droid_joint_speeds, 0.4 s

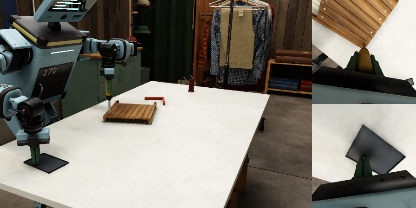R joints 81 70 -64 84 79 -79 62, 485 -520 779, 0 0 -100, 76 65 0, 2. L joints 117 17 -85 101 90 -94 -56, 452 16 936, -1 0 -100, 65 -76 0, 34. Torso joints 394. Base. Camera 1361 -1259 1328, -43 86 -29, 89 45 2

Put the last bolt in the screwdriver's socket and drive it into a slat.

[0.04, 0.01, 0.15, 0.17, 0.30, -0.14, 0.25, 1.00, -0.01, 0.00, 0.00, 0.00, -0.01, 0.00, 0.00, 0.78, 0.000, 0.000, 0.000, 0.000]
